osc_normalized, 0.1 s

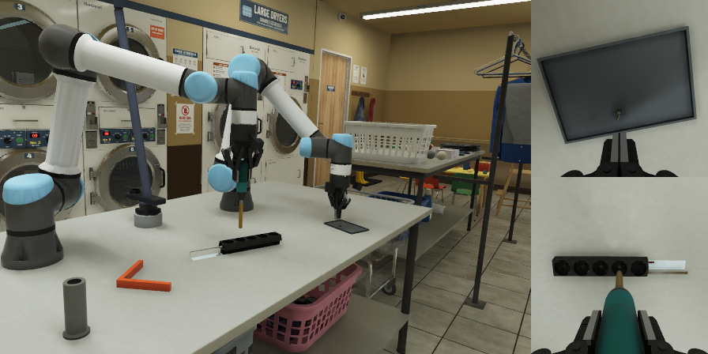R 426 30 1003, -1 0 -100, -32 -95 0, 32. L 531 467 820, 1 0 -100, 87 -49 1, 0. Camera 1199 -854 1196, -60 78 -17, 79 62 4

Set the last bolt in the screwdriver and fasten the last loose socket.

[0.000, 0.000, 0.000, 0.000, 0.000, 0.000, 0.47, -0.005, 0.003, -0.024, 0.002, -0.003, -0.006, 1.00]
